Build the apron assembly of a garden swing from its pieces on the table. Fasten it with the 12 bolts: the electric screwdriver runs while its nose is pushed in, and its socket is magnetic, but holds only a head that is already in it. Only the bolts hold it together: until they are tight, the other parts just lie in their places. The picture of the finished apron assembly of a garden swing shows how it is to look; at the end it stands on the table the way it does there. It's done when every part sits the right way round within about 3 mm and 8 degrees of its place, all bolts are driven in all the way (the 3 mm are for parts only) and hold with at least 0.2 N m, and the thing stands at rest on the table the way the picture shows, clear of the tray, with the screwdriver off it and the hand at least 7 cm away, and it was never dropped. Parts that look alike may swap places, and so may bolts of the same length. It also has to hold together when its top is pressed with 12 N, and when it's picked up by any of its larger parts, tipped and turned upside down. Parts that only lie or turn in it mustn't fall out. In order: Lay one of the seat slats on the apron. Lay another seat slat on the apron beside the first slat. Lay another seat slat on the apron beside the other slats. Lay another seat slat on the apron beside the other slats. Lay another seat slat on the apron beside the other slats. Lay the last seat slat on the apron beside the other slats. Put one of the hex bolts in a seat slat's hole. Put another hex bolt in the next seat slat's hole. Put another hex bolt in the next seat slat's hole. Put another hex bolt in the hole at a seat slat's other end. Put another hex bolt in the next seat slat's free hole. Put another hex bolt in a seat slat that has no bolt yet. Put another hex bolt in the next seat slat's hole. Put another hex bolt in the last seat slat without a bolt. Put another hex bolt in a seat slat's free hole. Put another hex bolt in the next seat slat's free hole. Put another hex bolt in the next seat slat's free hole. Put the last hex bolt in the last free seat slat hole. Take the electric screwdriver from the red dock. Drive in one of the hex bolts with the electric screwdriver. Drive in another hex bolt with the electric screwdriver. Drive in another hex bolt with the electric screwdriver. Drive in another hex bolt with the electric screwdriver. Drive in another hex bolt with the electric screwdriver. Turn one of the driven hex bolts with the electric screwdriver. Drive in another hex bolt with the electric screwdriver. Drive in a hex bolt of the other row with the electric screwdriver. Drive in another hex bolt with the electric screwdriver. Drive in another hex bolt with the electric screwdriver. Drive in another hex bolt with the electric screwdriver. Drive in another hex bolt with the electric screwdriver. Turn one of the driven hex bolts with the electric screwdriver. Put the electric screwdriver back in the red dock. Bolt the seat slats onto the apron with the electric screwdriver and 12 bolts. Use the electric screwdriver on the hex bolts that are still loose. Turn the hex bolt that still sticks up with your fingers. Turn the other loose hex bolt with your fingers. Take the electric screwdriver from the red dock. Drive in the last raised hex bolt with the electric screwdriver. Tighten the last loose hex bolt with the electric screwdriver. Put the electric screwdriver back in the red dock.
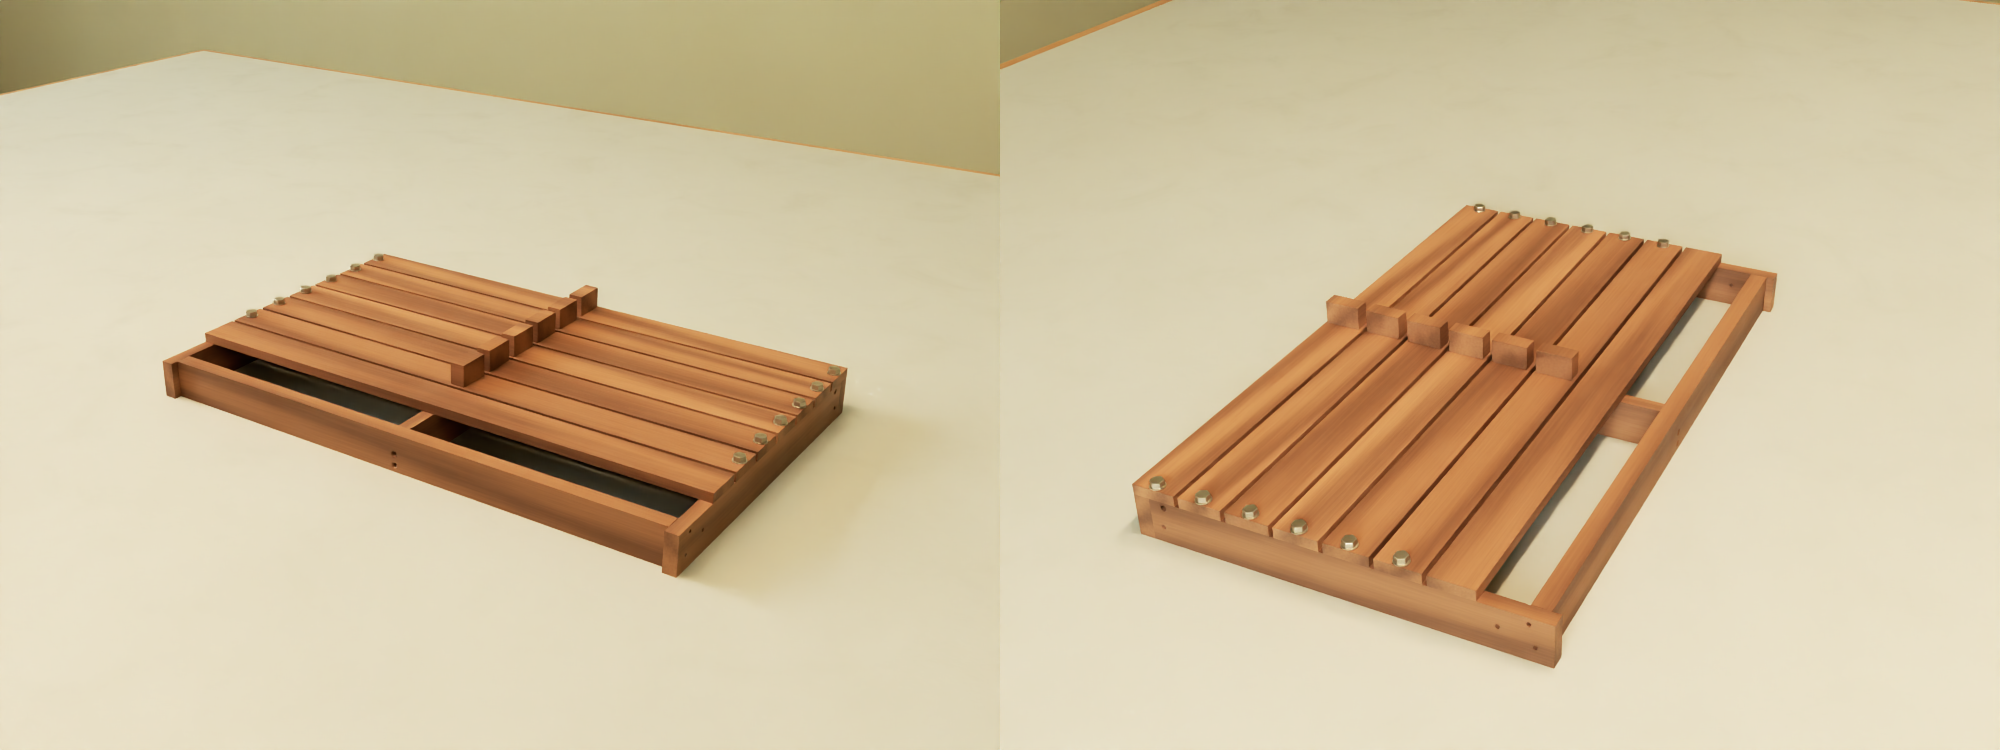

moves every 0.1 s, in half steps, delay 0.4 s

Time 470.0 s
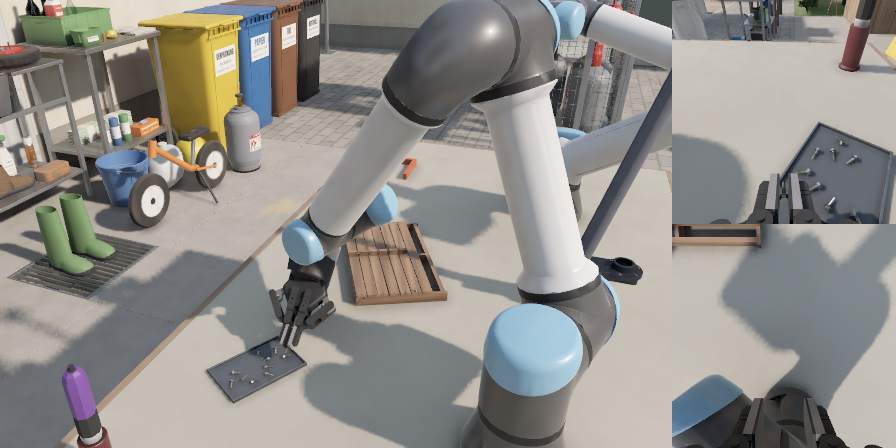C528 R595610583501600500491500600030 L480657446474556422405500531006

L554490541537490489500
L555490543536490491500
L554492541538490491500
L551494538538490491500
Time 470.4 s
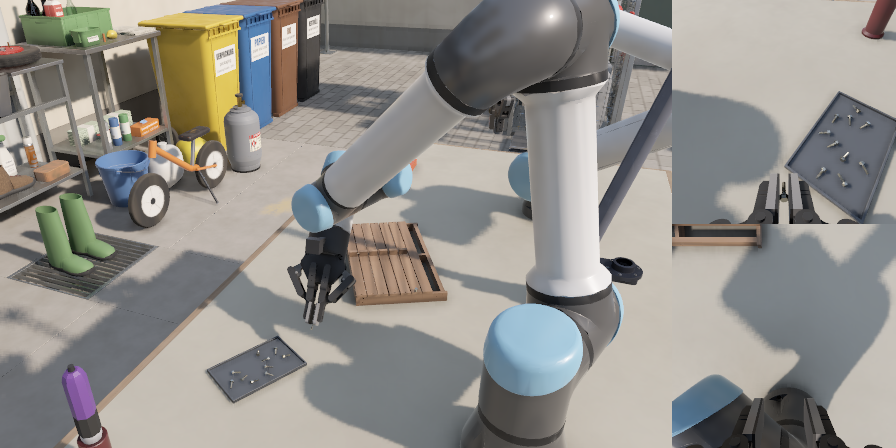C528 R595610583501600500491500600030 L491653454483576437403499525006

L551494543537490493500
L552494545537490493500
L551494543537490493500
L553496542537490493500
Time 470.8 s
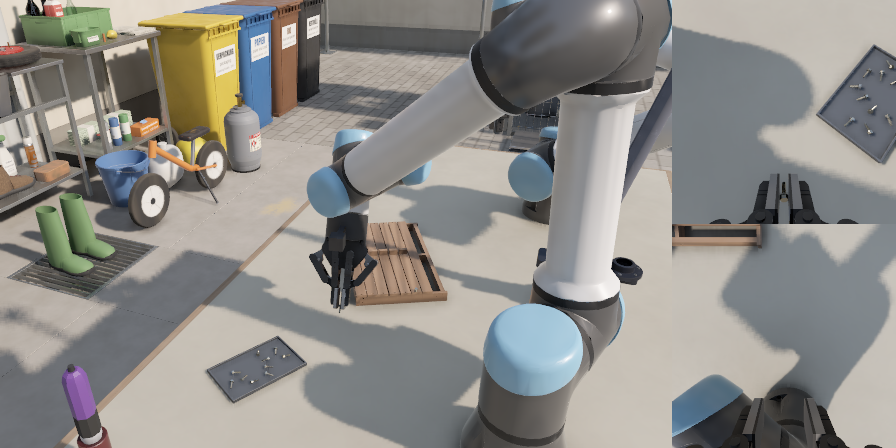C528 R595610583501600500491501600030 L503651463492591459402499519006

L557496542538490495500
L557494542538490495500
L556496544539490497500
L553502546539490497500
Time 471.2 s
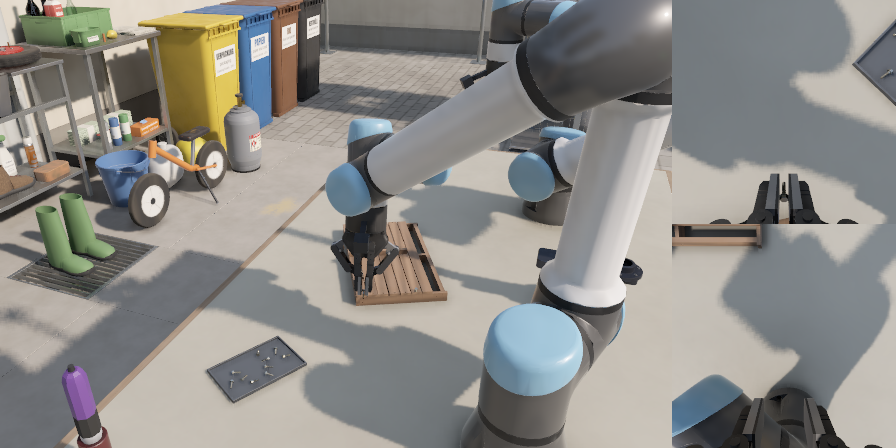C528 R595610583501600500491501600030 L514650472498599484401499511006

L552514545535492497500
L549526539530494497500
L531538524520496498500
L515542510
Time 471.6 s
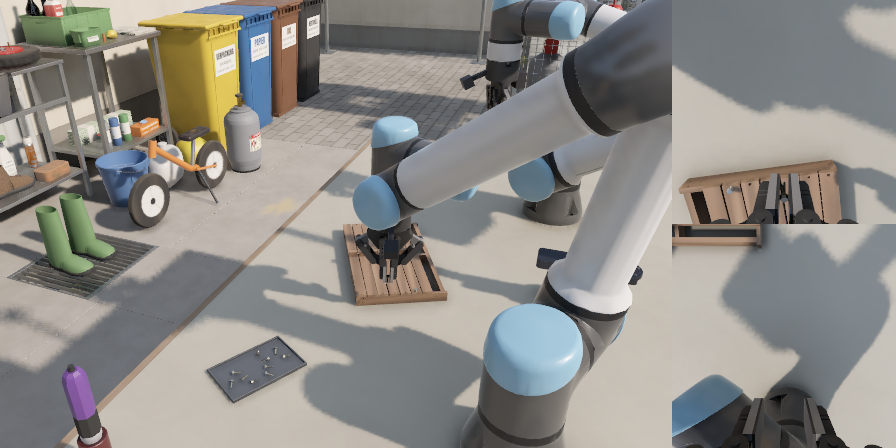C528 R595610583501600500491501600030 L526649482500599512400499504006

L506528503
hold
hold
hold
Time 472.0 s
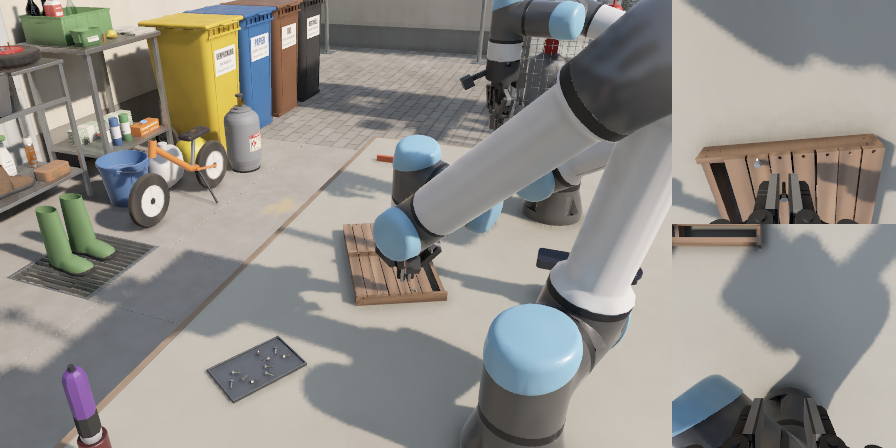C528 R595610583501600500491500600030 L533657487500597525400500501006

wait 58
L499504498
L501510497
L500512496
L500512496
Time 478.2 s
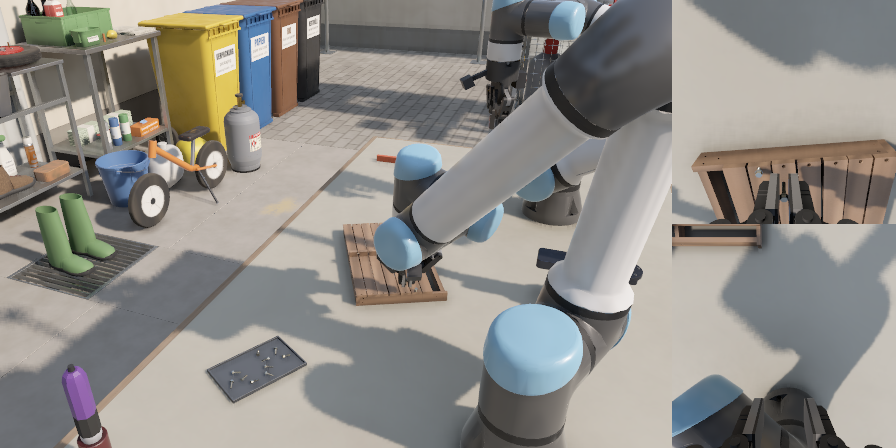C528 R595610583501600500491500600030 L533658487500597526400500501006

L499510498
L500506500
L500504500
L500502500
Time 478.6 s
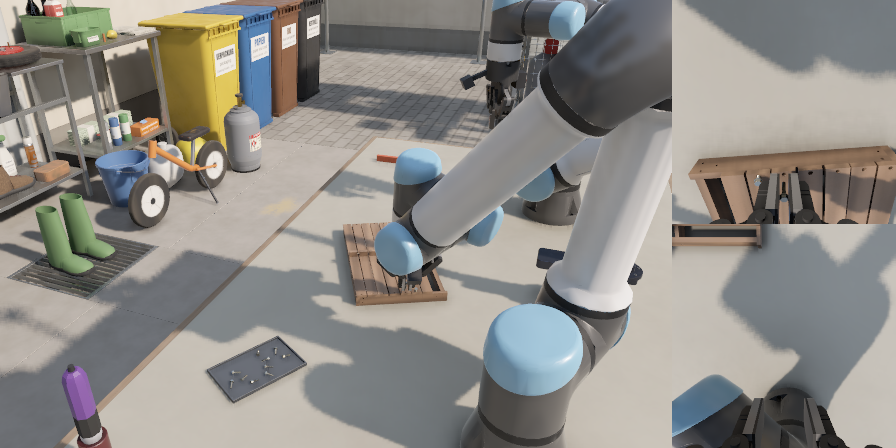C528 R595610583501600500491500600030 L533660486500597526400500501006

hold
hold
hold
hold
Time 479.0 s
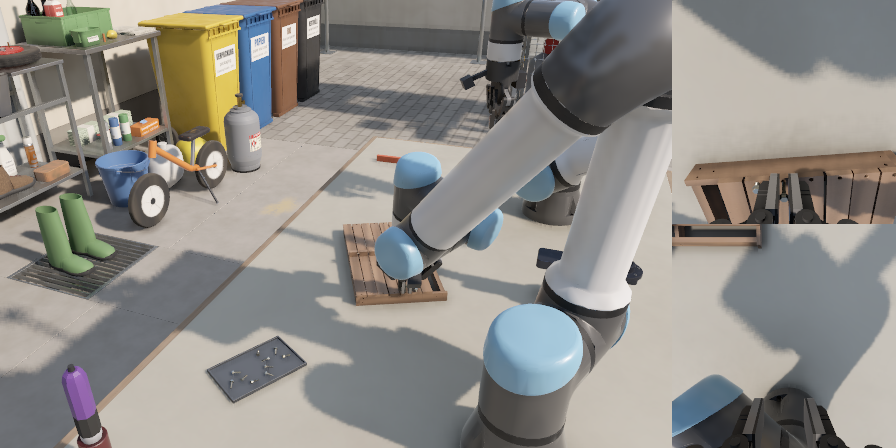C528 R595610583501600500491500600030 L533661486500597526400500501006

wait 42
L500502500
L500506500
L500508500
L499506503
L499504503
L501506502
L500506500
hold
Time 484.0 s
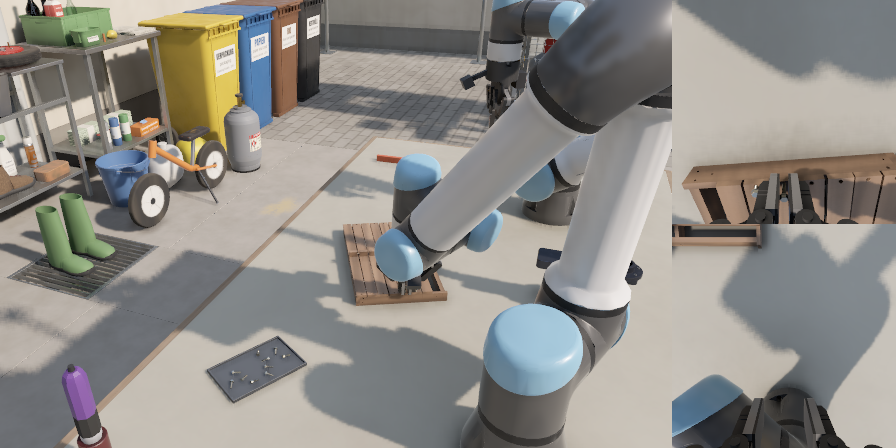C528 R595610583501600500491500600030 L533662486500597526400500501006

hold
hold
hold
hold
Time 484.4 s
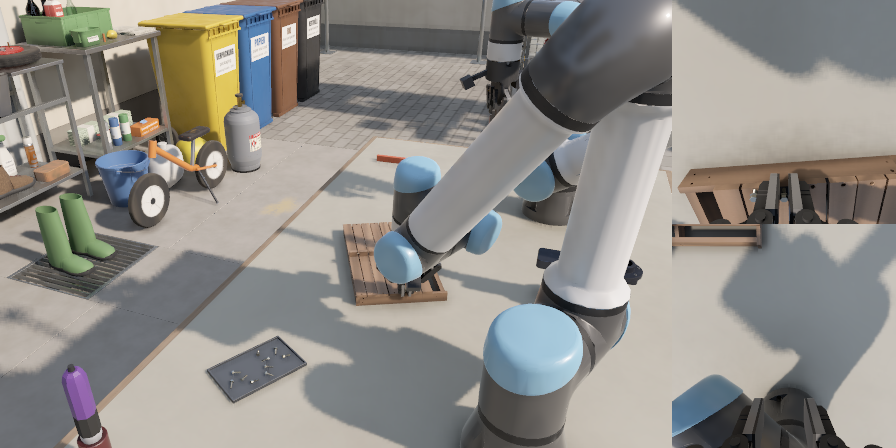C528 R595610583501600500491500600030 L533663487500597526400500501006

hold
hold
hold
hold
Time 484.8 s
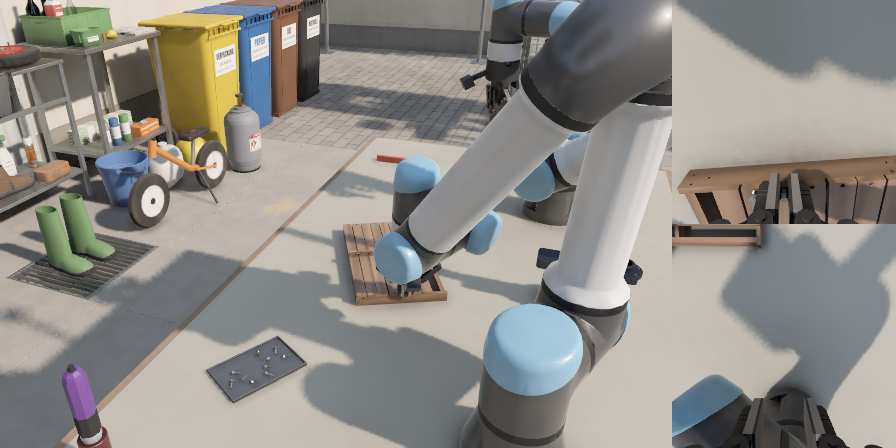C528 R595610583501600500491500600030 L533663487500597526400500501006

hold
hold
hold
L500500500500500500504
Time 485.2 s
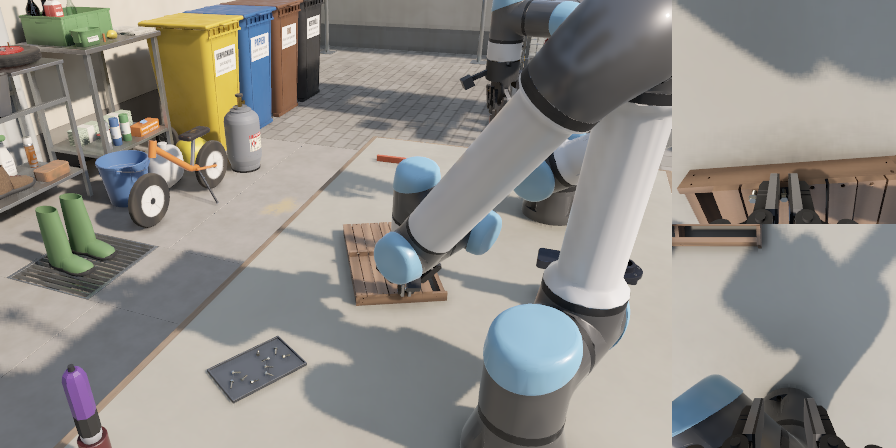C528 R595610583501600500491500600030 L533663487500597526400500501006

hold
hold
hold
hold
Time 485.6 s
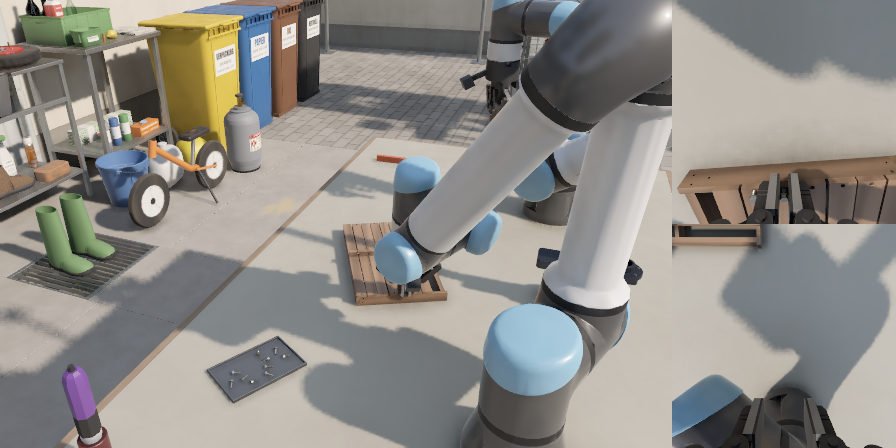C528 R595610583501600500491500600030 L533663487500597526400500501009

hold
hold
hold
hold
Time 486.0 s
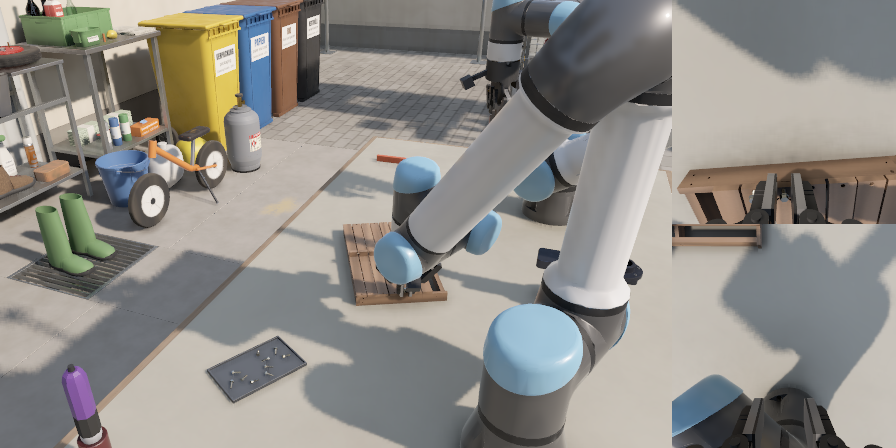C528 R595610583501600500491500600030 L533663487500597526400500501010

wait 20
L500490500
L497468499
L485452494496500500500
L464454483484498500500
L449466473475498500512
L442478468466498500500
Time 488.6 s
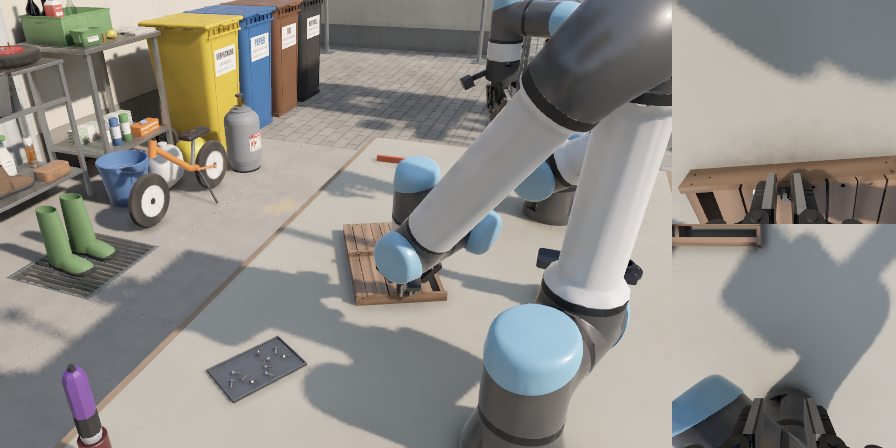C528 R595610583501600500491500600030 L533662487500597526400500501010

L442488468462498501500
L442494468461498499500
L442498468461498499500
L442498468462498501500
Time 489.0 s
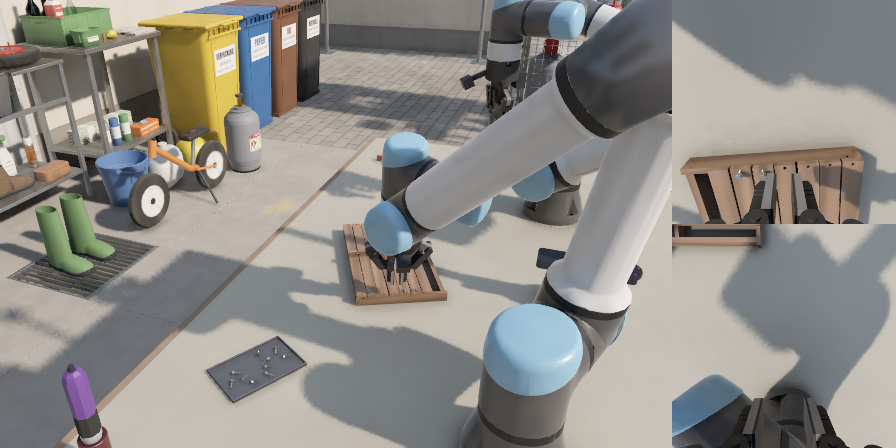C528 R595610583501600500491500600030 L525653482500599513400500500023

L443498467462498501500
L442498465461498499500
L441500466461498499500
L441502466461498499500
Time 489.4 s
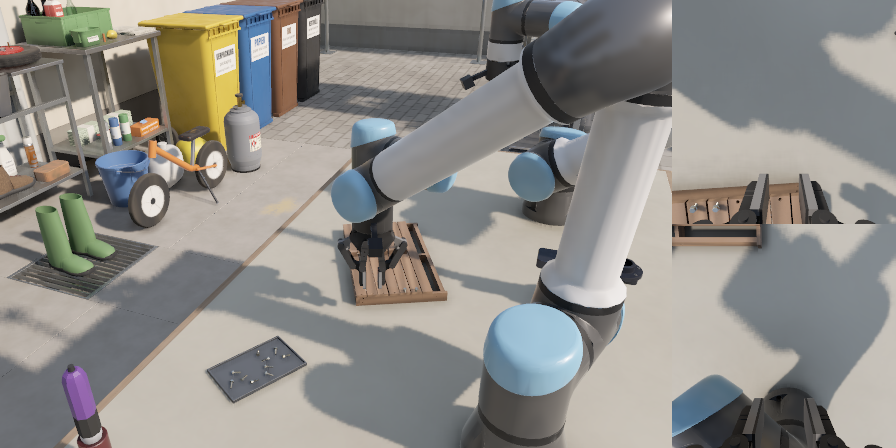C528 R595610583501600500491500600030 L513652475501599485400500498022

L444502469462498501500
L440504469459498500500
L439504472461500499500
L440506469461500499500
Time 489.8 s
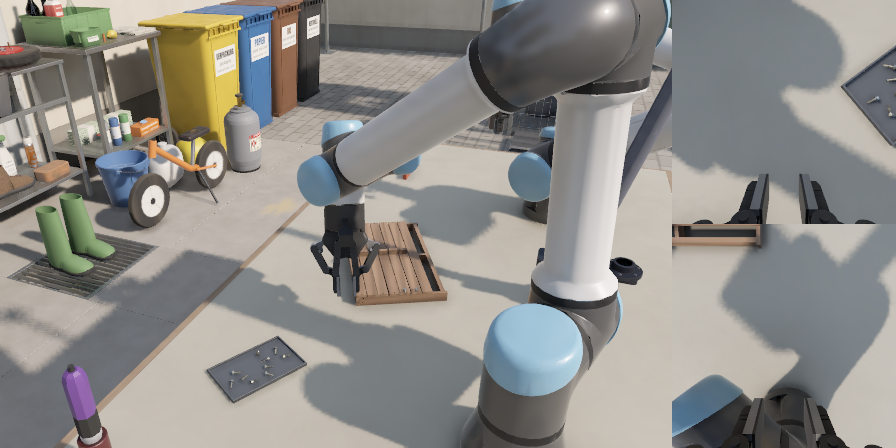C528 R595610583501600500491500600030 L500651468502591459400501497022

L440506469461498499500
L441512471461498499500
L443518474462498498500
L444530473465498499500
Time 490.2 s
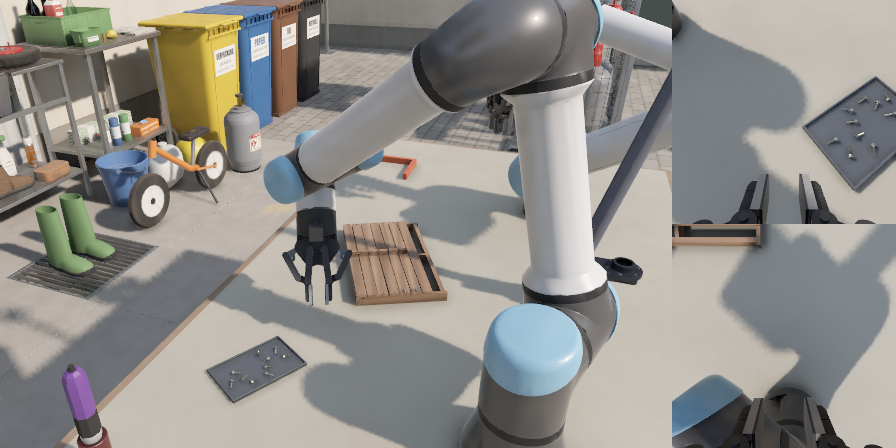C528 R595610583501600500491500600030 L487651462503576435400500496022

L454542478472500499500
L474550487484500500500
L494542497
L499524498
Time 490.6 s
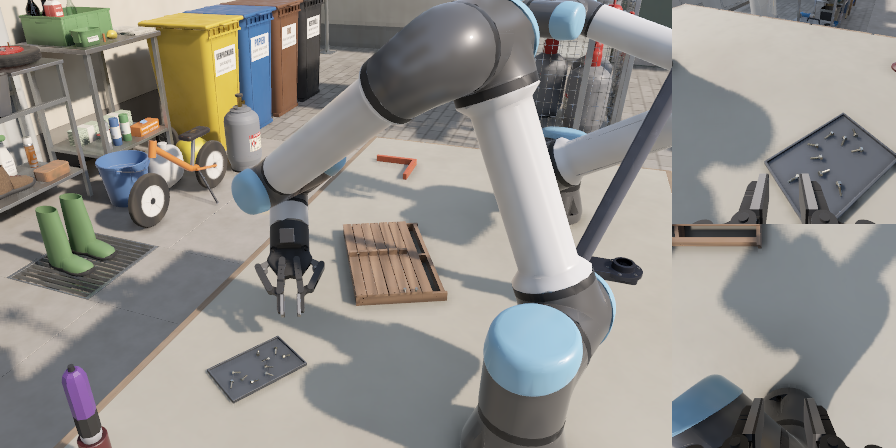C528 R595610583501600500491500600030 L475654456506556417400500493022

L500506500
hold
hold
hold
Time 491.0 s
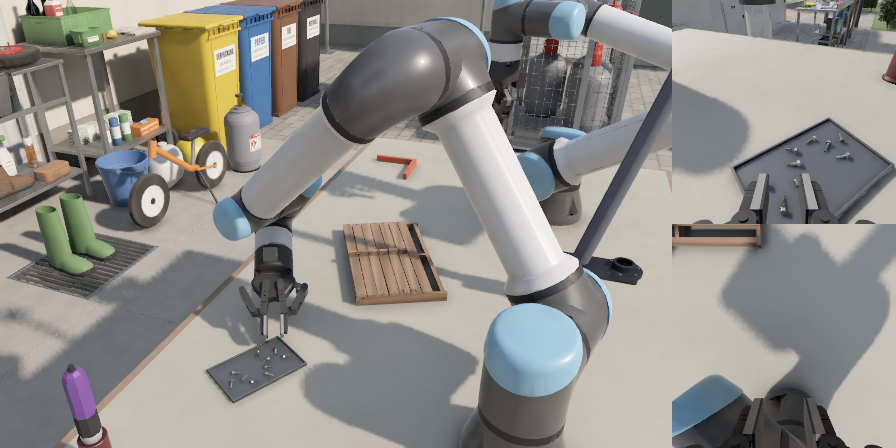C528 R595610583501600500491500600030 L470663453506547412400500493022

hold
hold
hold
hold
hold
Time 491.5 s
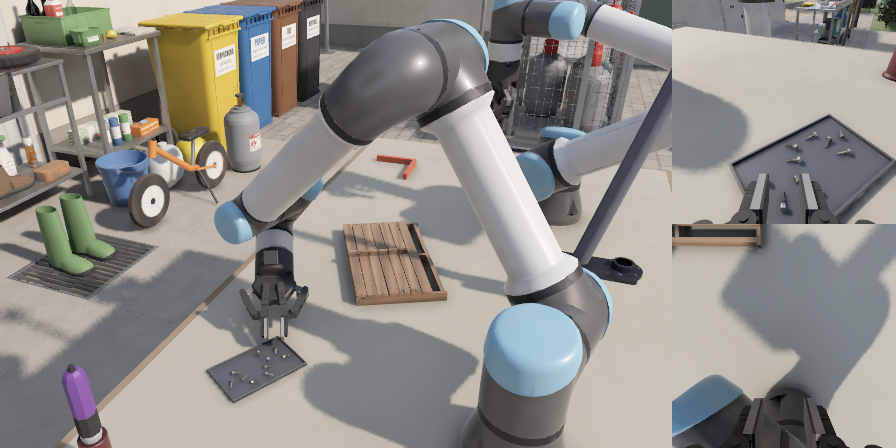C528 R595610583501600500491500600030 L470663453506547412400500493022

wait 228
L500502500500500500488
L500510500500502500500
L502518499
L501518497
L499514498
L500510500
L501506502
hold
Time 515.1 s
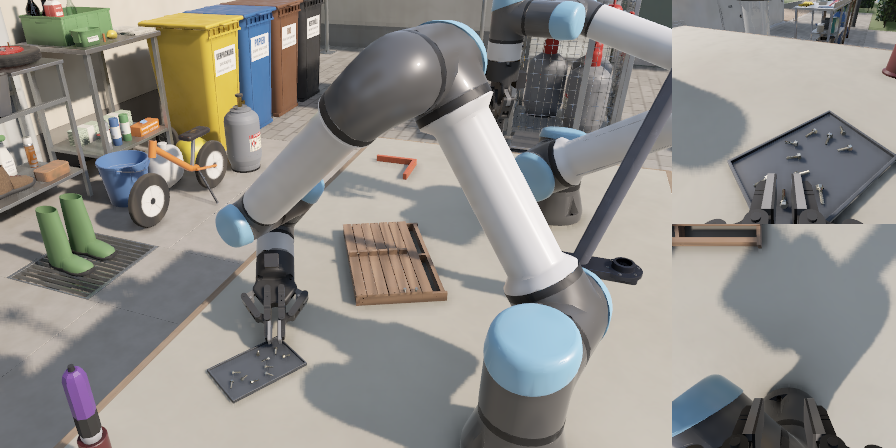C528 R595610583501600500491500600030 L471666453505547412400500494010

L500502500
hold
hold
hold
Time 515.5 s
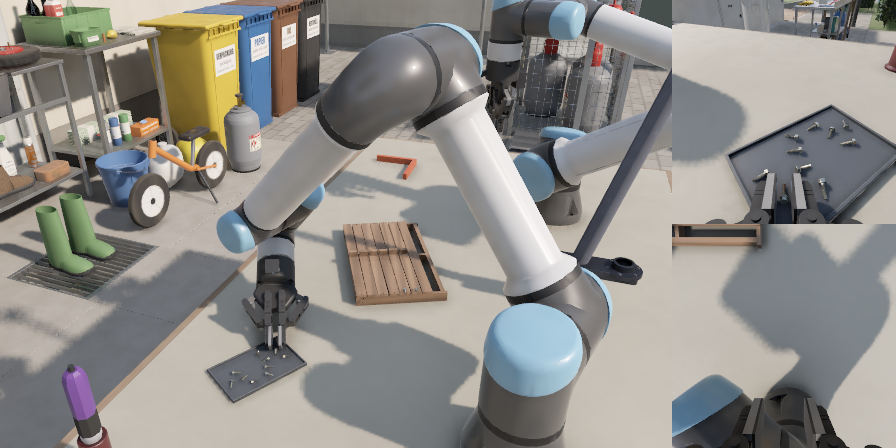C528 R595610583501600500491500600030 L471668453505547412400500494010

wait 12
L500502500
hold
L500502500
L500502500
L500504500
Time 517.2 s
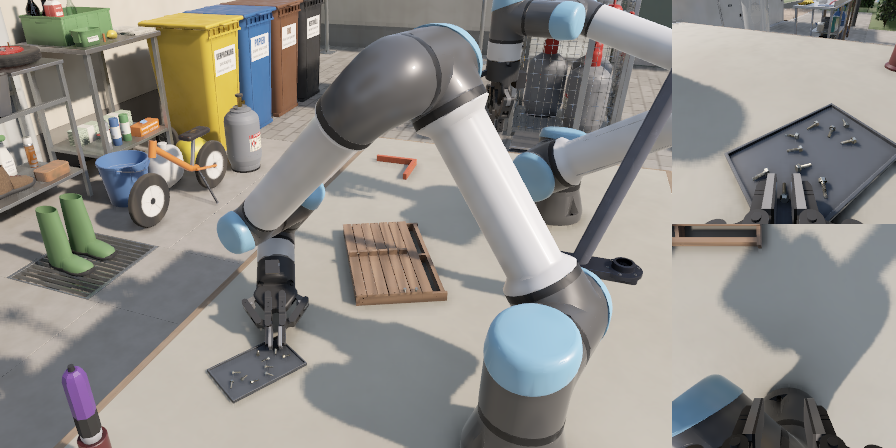C528 R595610583501600500491500600030 L471668453505547412400500494010

L500504500500500500495
L500502500500500500495
L500502500500500500495
hold
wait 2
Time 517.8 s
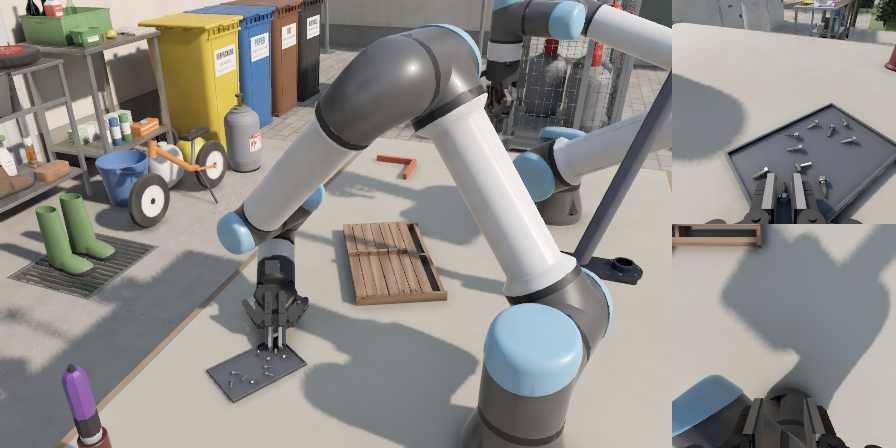C528 R595610583501600500491500600030 L471668453505547412400500494006

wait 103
L498488501
L498462501
L509446509509502500500
L528446519522502502500
L543456524530502502500
L551470527535502501500
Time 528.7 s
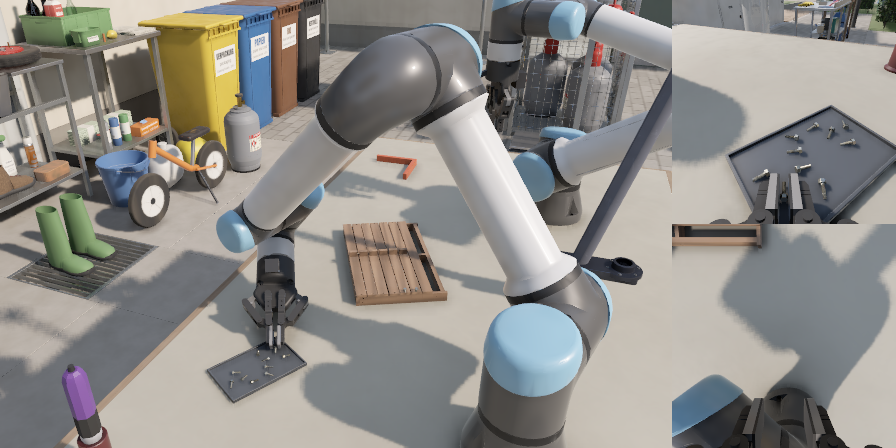C528 R595610583501600500491500600030 L470665453505547412400500494006

L554482528535500501500
L552488528537500500500
L550490529538502502500
L550490529538502502500
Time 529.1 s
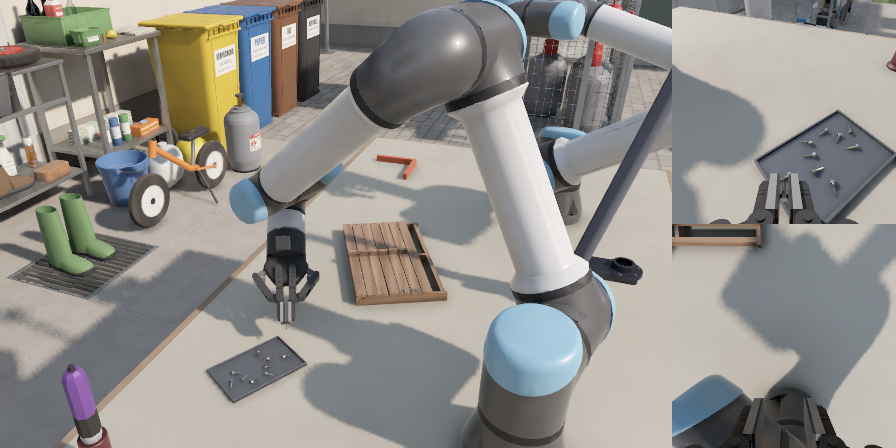C528 R595610583501600500491501600030 L479655458503564423400500496006

L550490529537502500500
L552492533538502499500
L552492533538500499500
L553492530537500500500
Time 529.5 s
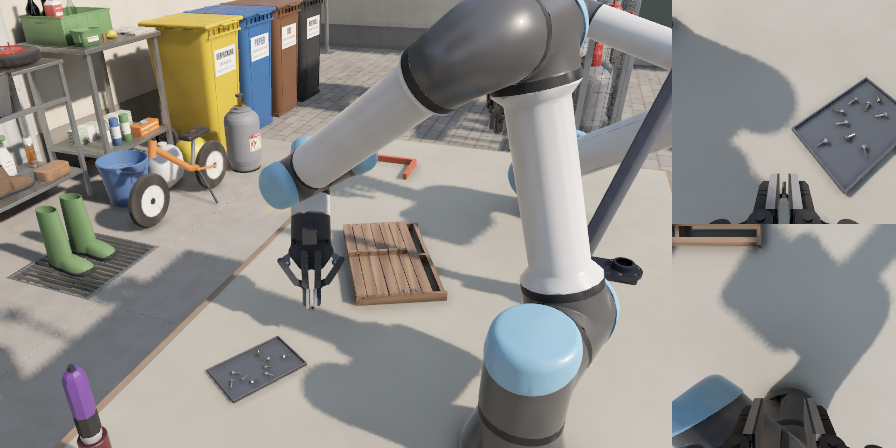C528 R595610583501600500491501600030 L490653464501582443400499497006

L554492532538502502500
L555490534539502501500
L555490534538502499500
L554494532538502498500
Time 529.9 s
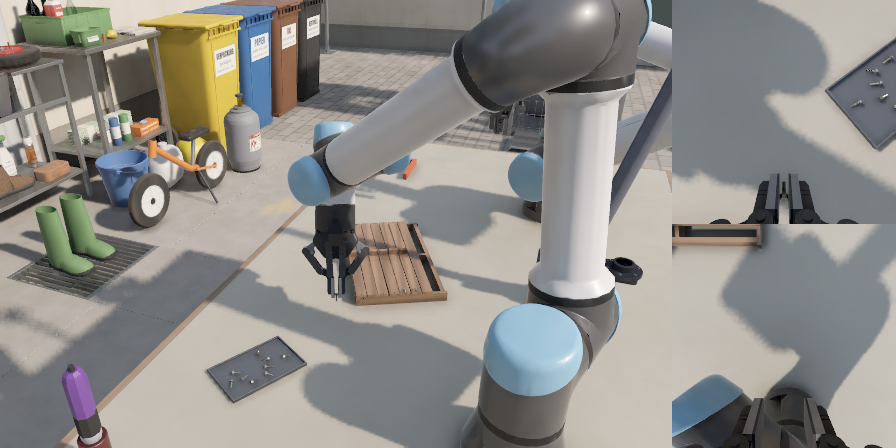C528 R595610583501600499491501600030 L501651471500594467400499498006

L553498530538500499500
L550502529537500500500
L553512530536502499500
L555524529533502498500
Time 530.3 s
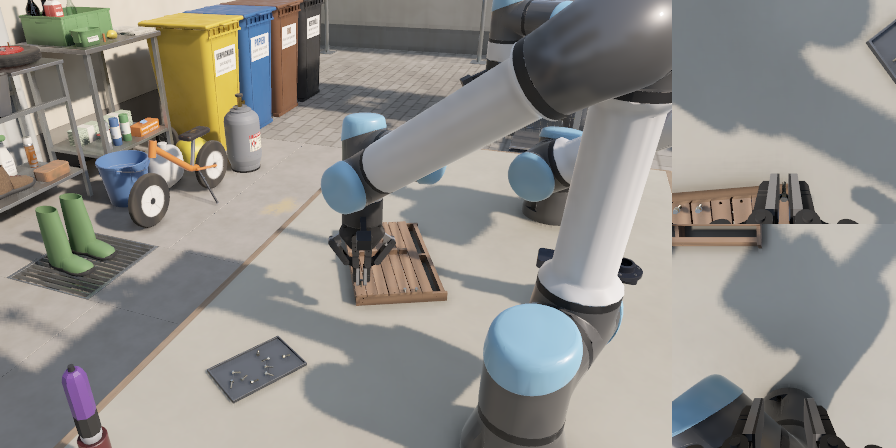C528 R595610583501600499491501600030 L514649478499600495400499500006

L544536522524500498500
L522542511512500500500
L505534502
hold
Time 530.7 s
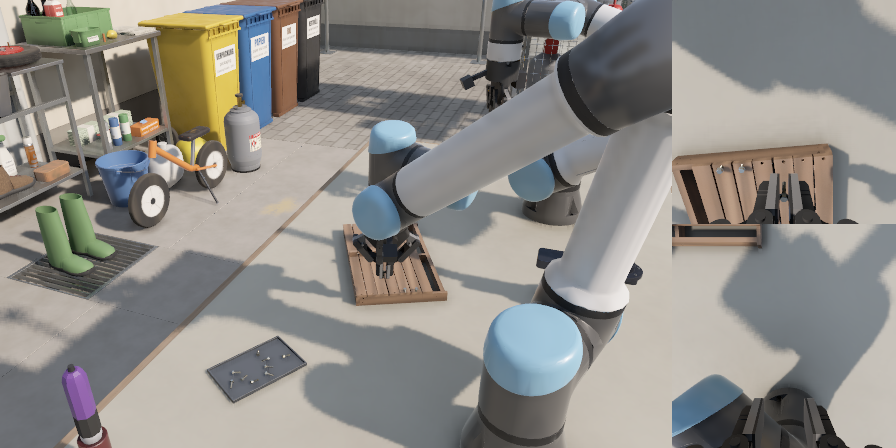C528 R595610583501600500491501600030 L525651485499598520400499501006

L500504500
hold
hold
hold
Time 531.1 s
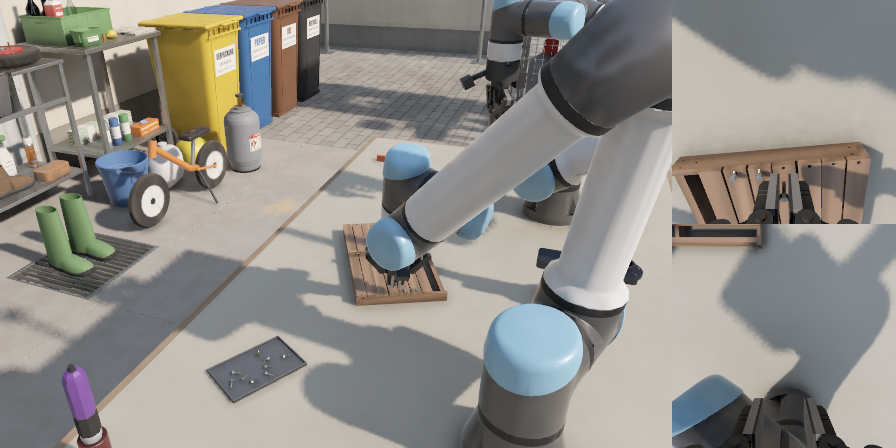C528 R595610583501600500491500600030 L528658486499597525400499501006

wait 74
L500502500
L500508500
L500512500
L500512500
L500508500
L500506500
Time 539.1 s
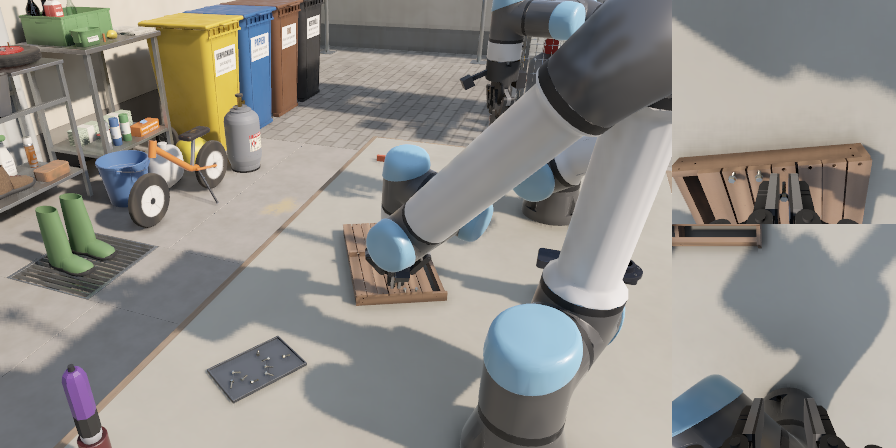C528 R595610583501600500491500600030 L528658486499597525400499501006

L500504500
hold
hold
hold
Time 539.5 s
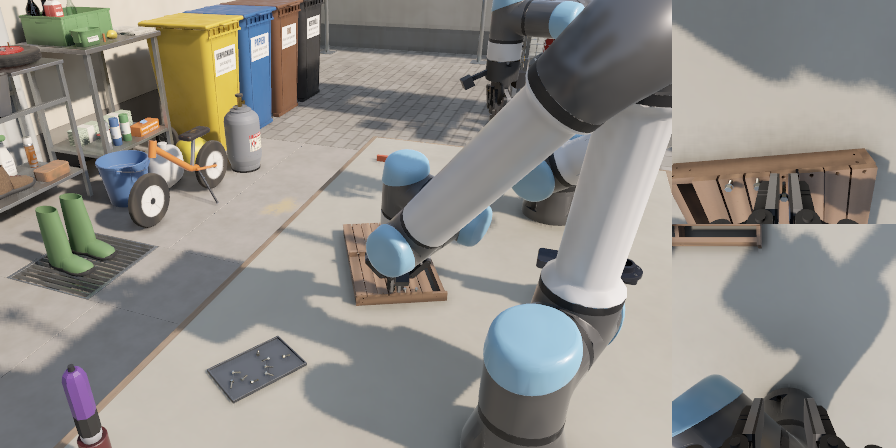C528 R595610583501600500491500600030 L528660486499597525400499501006

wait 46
L500504500
L500510500
L500510500
L500506500
L500506500
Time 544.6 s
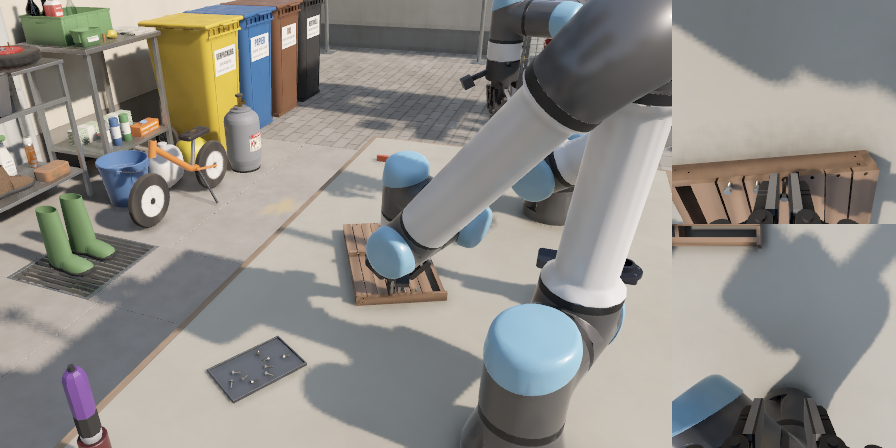C528 R595610583501600500491500600030 L528661486499597525400499501006

L500506500
L500504500
L500500500
hold
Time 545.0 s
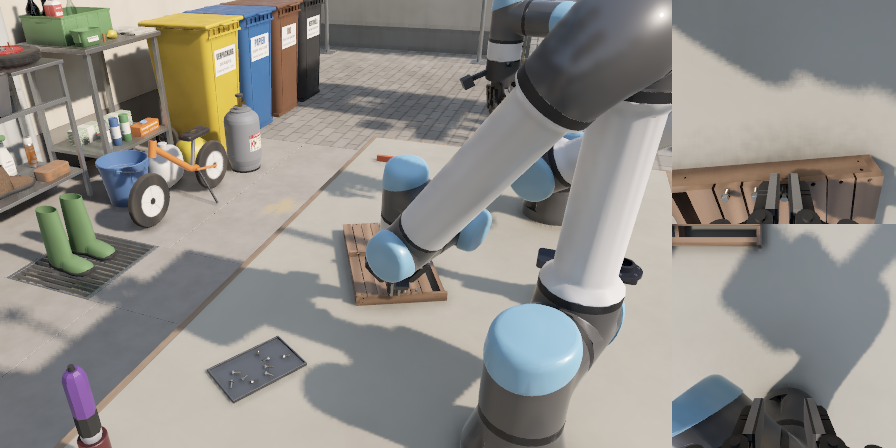C528 R595610583501600500491500600030 L528663486499597525400499501006

hold
hold
hold
hold
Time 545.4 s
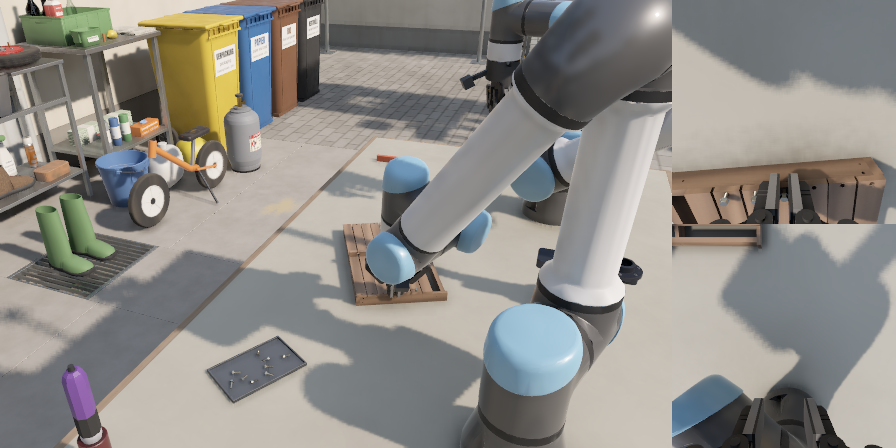C528 R595610583501600500491500600030 L528663486499597525400499501006

hold
hold
hold
hold
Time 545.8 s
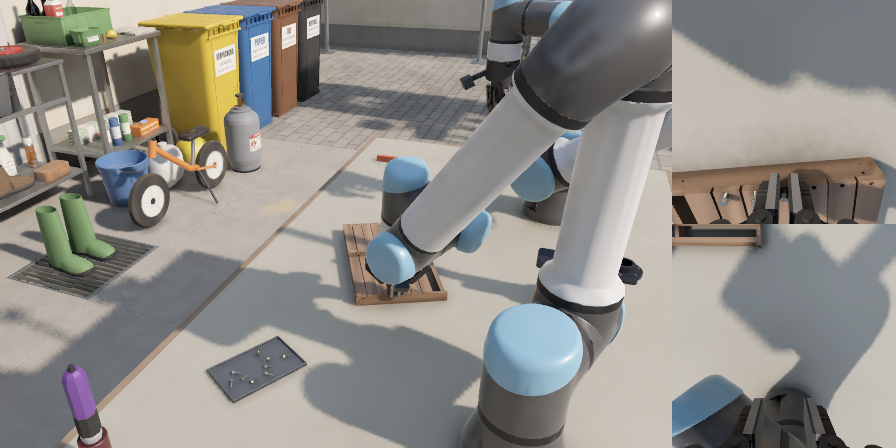C528 R595610583501600500491500600030 L528663486499597525400499501006

hold
hold
hold
hold
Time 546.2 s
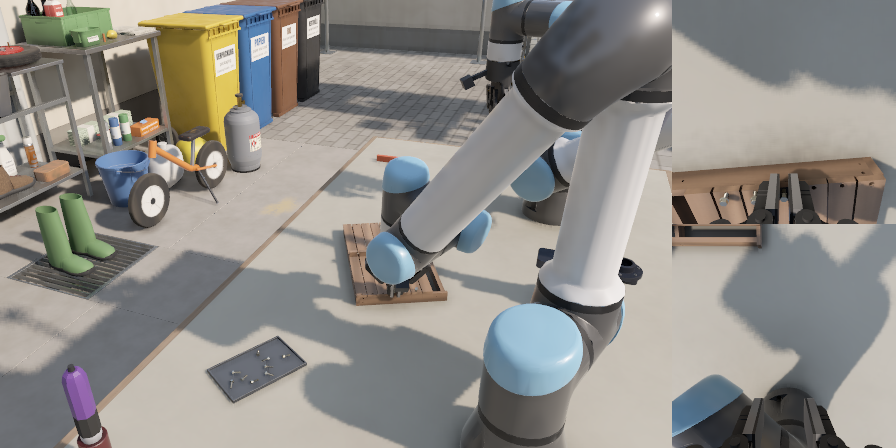C528 R595610583501600500491500600030 L528663486499597525400499501006

L500500500500500500504
hold
hold
hold
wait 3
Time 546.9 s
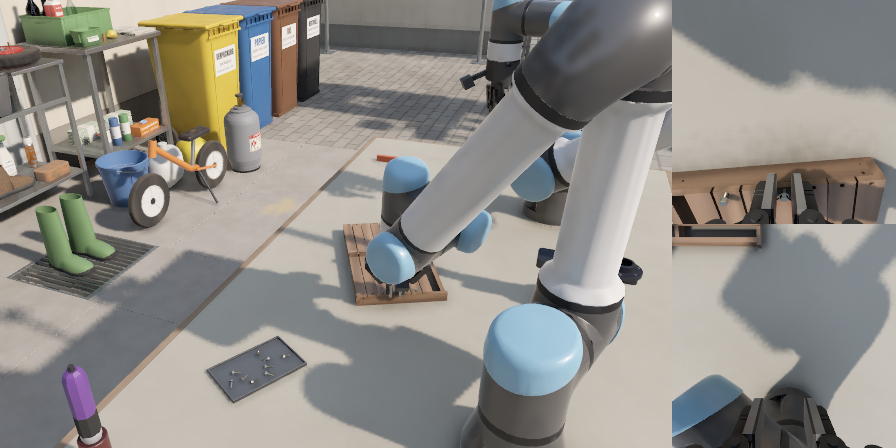C528 R595610583501600500491500600030 L528663486499597525400499501010

hold
hold
hold
hold
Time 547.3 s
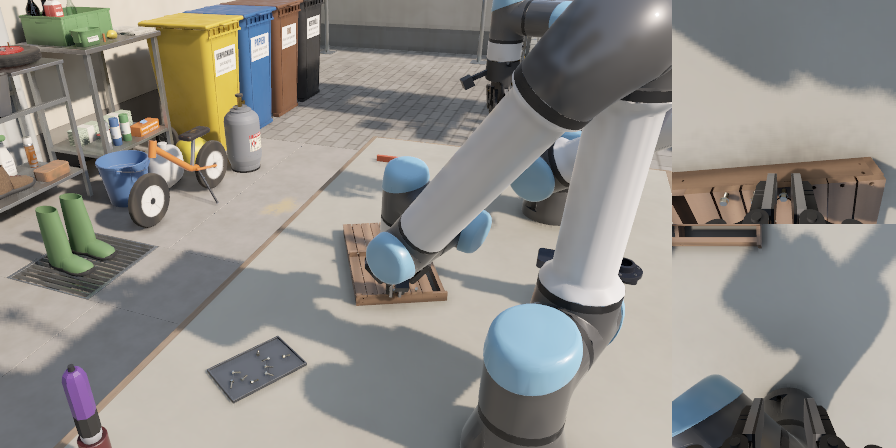C528 R595610583501600500491500600030 L528663486499597525400499501010

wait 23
L500488500
L497466499
L490454494496494500500
L476460481488484500500
L468470474485476497500
L468482474482470496500
L469490476480468497512
L470492478479470495500
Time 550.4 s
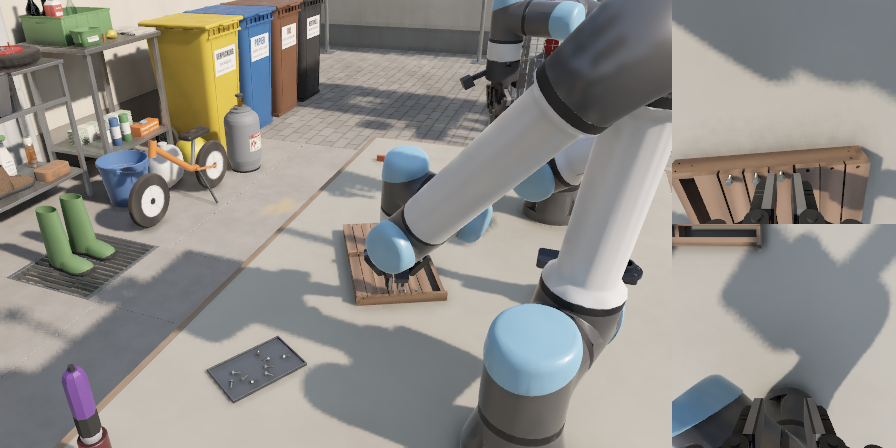C528 R595610583501600500491500600030 L526656485498597523400499497010

L471496480478470494500
L472498479478468494500
L474498478480468493500
L476496477482470492500
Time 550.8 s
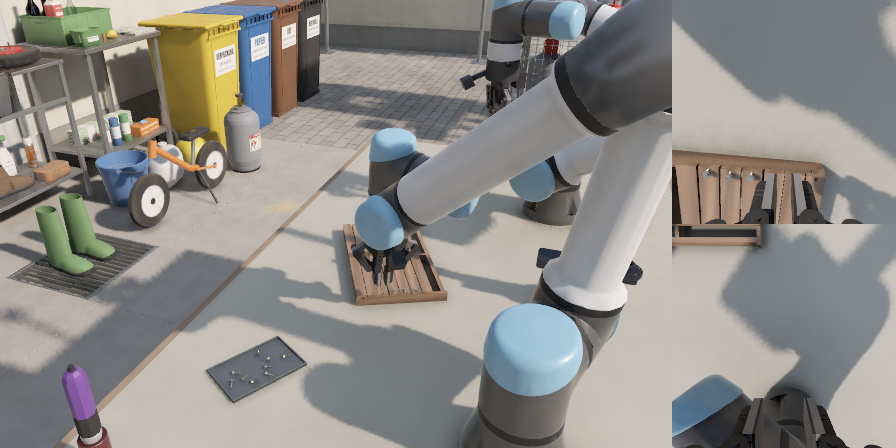C528 R595610583501600500491500600030 L519652480497600510403500476024

L476496477484470491500
L474498478483470489500
L473500480484468488500
L474500482483468486500
